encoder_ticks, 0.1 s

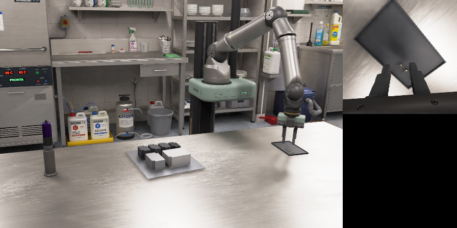R joints -25 55 -16 100 27 29 32, 549 113 44, 0 0 -100, 66 75 0, 30. Torso joints 585. Base. Camera 1750 -854 595, -90 31 -29, 32 95 2
1768,2668,1866,3189,2360,2378,2415,30,585,0,0,2048

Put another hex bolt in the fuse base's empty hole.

1768,2670,1867,3188,2361,2378,2415,27,585,0,0,2048
